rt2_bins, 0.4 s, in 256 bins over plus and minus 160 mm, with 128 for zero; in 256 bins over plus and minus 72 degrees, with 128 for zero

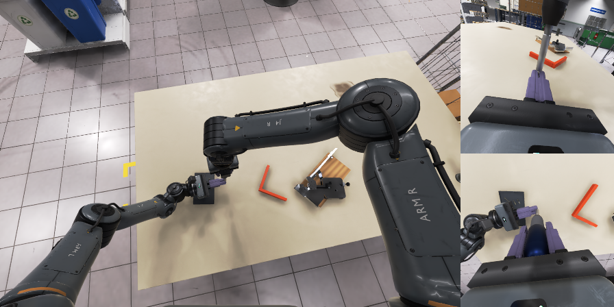R 410 24 216, 0 0 -100, 22 -97 0, 35. L 407 33 54, 26 -96 -11, -97 -26 0, 1. Base. Head 0 69. Camera 216 0 898, 36 0 -93, 0 -100 0

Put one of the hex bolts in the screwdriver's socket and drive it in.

0 127 127 129 128 127 130 255 128 128 128 128 128 128 245 128 128 128 128 128
